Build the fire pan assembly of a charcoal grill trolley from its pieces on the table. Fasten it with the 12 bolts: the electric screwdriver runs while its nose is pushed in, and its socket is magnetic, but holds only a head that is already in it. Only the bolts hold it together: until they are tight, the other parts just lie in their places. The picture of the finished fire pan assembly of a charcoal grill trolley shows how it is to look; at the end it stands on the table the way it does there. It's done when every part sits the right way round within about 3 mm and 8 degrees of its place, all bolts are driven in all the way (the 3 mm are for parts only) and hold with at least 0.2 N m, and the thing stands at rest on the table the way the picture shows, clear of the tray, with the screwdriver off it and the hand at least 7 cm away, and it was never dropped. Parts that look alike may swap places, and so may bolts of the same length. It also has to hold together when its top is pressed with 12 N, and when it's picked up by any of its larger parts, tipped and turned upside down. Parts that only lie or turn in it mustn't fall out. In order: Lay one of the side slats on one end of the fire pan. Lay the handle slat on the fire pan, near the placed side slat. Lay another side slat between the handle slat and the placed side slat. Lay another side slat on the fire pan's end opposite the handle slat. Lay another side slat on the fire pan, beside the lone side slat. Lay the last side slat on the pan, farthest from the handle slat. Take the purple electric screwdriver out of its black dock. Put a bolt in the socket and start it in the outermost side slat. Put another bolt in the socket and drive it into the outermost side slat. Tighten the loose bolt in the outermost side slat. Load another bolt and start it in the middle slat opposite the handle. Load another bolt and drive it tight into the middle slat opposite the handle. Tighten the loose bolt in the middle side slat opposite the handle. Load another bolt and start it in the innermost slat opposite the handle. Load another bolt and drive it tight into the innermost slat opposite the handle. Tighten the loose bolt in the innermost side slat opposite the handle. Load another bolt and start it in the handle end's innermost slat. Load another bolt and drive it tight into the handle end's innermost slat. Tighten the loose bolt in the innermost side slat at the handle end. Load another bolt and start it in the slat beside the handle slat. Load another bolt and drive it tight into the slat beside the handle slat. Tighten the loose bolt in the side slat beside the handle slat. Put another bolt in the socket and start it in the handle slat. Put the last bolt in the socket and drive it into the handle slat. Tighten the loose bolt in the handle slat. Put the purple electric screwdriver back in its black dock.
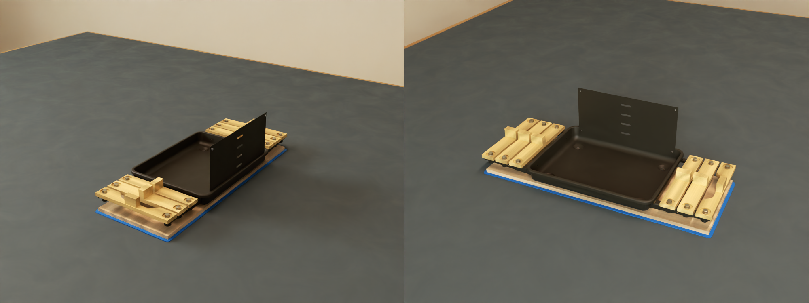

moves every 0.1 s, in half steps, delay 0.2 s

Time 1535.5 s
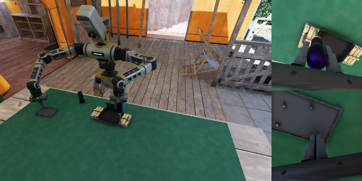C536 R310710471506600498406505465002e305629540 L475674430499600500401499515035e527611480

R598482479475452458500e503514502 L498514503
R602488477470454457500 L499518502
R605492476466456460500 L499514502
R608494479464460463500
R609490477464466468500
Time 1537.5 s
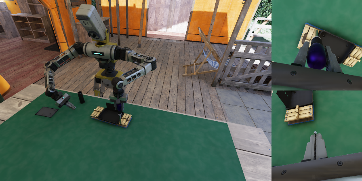C536 R383698455579558479473501404002e315647531 L474676431500600500401500515035e527611479

hold
hold
hold
hold
hold
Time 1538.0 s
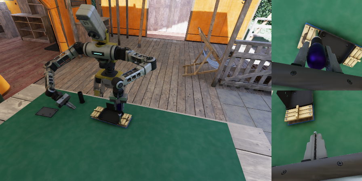C536 R383698455579558479473501404002e315647531 L474676431500600499401500515035e527611479

hold
hold
L500508500
L500502500
L502498501
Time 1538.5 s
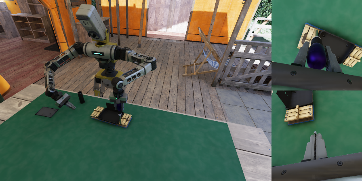C536 R383698455579558479473501404002e315647531 L474676431500600499401500515035e527611479

L502498501500494500500
L500498500500490500500
L500496500
L500492500500498500500
L500488500
